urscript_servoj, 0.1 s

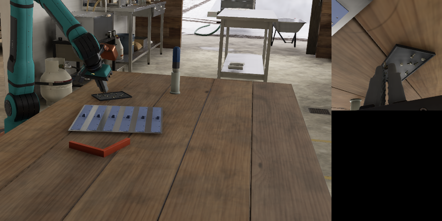R joints 50 2 116 31 78 -125, 488 -328 59, 24 49 -84, -90 44 0, 6. Base. Camera 666 -2103 502, 4 96 -29, 100 -3 3
servoj([0.8657, 0.0428, 2.0310, 0.5396, 1.3528, -2.1761])
rq_move(241)
set_base([0.000, 0.000, 0.0000])

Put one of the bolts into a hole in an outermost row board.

servoj([1.0156, 0.1104, 2.0020, 0.6731, 1.4463, -2.2500])
rq_move(254)
